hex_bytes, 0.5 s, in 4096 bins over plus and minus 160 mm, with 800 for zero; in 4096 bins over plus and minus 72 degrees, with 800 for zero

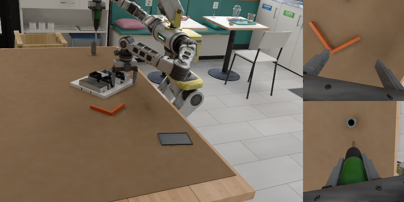R -328 535 2281, 0 100 -1, 91 0 42, 37. L -71 666 1535, 0 100 0, 92 0 39, 100. Base. Camera 818, 5 44 90, 99 -11 0

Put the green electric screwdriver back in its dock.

B4E8567CF7F97FE942FFC800800800800800800182800800800
